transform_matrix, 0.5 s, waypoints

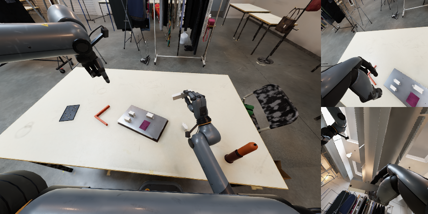R 524 -114 286, 90 39 -17, 17 2 98, 6, tips 16 31 123, 25 63 125, 6 45 63, -14 43 56. L 535 275 365, -17 -30 -94, -67 -66 33, 20, tips 17 -21 123, 26 -72 125, 6 -44 75, -13 -41 66. Base. Camera 127 4 666, 64 2 -77, 4 -100 0
right matrix: -0.392 0.173 0.904 0.524 0.919 0.021 0.394 -0.114 0.050 0.985 -0.167 0.286; gripper: 0.006; thumb: 0.016 0.031 0.123; index: 0.025 0.063 0.125; middle: 0.006 0.045 0.063; ring: -0.014 0.043 0.056
left matrix: 0.721 -0.673 -0.167 0.535 -0.687 -0.661 -0.302 0.275 0.093 0.332 -0.938 0.365; gripper: 0.020; thumb: 0.017 -0.021 0.123; index: 0.026 -0.072 0.125; middle: 0.006 -0.044 0.075; ring: -0.013 -0.041 0.066
base: 0.000 0.000 0.000

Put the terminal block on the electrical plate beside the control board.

right matrix: -0.713 -0.227 0.664 0.527 0.701 -0.208 0.682 -0.024 -0.016 0.951 0.307 0.320; gripper: 0.000; thumb: 0.020 0.044 0.120; index: 0.024 0.051 0.121; ring: -0.013 0.043 0.056
left matrix: 0.817 -0.478 -0.322 0.545 -0.543 -0.450 -0.709 0.169 0.194 0.754 -0.628 0.378; index: 0.025 -0.071 0.125; ring: -0.013 -0.040 0.066
